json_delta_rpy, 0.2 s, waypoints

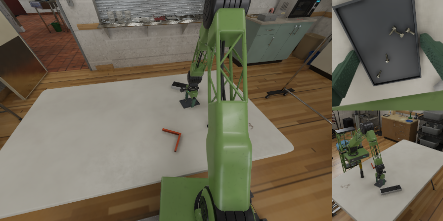R 790 25 12, 1 1 -100, 93 36 1, 101. Base. Head 2 48. Camera 19 197 747, 67 2 -74, 3 -100 0

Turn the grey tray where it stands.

{"arm": {"position": {"x": 0.0, "y": -1.0, "z": 15.0}, "rotation": {"roll": 0.0, "pitch": -0.2, "yaw": 0.0}}, "base": {"forward": 0.0, "left": -0.2, "turn_left": 0.0}}
